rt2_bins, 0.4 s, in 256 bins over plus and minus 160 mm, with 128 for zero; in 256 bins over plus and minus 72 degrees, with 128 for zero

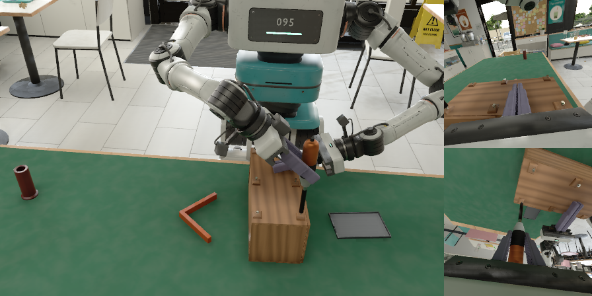R 569 61 274, -13 71 -70, -98 -18 0, 33. L 401 3 152, 16 -94 -29, -99 -17 -1, 2. Base. Camera 1275 -68 813, -82 -8 -57, -10 99 1

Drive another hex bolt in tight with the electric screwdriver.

0 129 126 123 128 128 128 209 128 128 128 128 128 128 243 128 128 128
